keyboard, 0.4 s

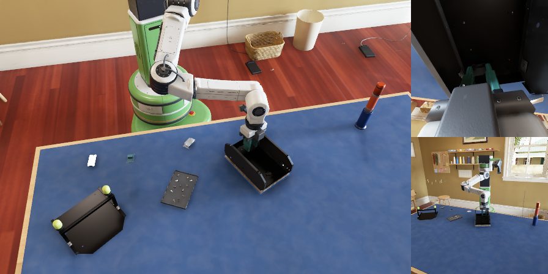R 180 1023 849, 0 100 0, -81 0 -59, 29. Base. Camera 1819, 0 75 66, 100 0 0

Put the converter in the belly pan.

> f3 w1 x29
